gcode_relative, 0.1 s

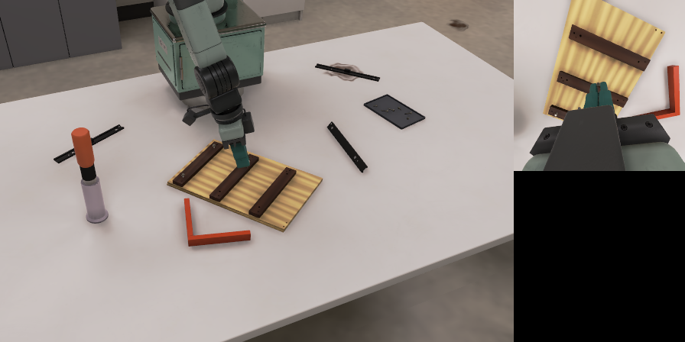R 432 -86 81, 9 23 -97, 93 -36 0, 6. Camera 1382 -508 884, -70 34 -63, 42 91 2

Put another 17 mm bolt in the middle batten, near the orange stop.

G91 G1 X1.7 Y-18.0 Z-4.5 A2.0 B-1.3 C-4.4 S0.1
